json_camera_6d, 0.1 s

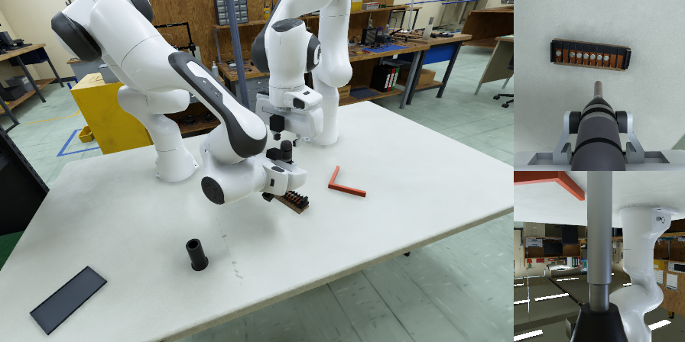R 87 -26 722, 66 -25 71, -74 -35 57, 35. L 84 -91 678, 7 82 57, 74 35 -58, 56. Camera 1360, -7 -81 -59
{"right": {"position": [0.087, -0.026, 0.722], "rotation": [-0.105, 0.904, 0.415, -0.745, -0.348, 0.569], "gripper": 0.035}, "left": {"position": [0.084, -0.091, 0.678], "rotation": [0.671, -0.463, 0.579, 0.739, 0.347, -0.578], "gripper": 0.056}}

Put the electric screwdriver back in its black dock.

{"right": {"position": [0.086, -0.026, 0.721], "rotation": [-0.105, 0.904, 0.415, -0.745, -0.348, 0.569], "gripper": 0.000}, "left": {"position": [0.083, -0.103, 0.669], "rotation": [0.670, -0.466, 0.578, 0.739, 0.347, -0.577], "gripper": 0.056}}
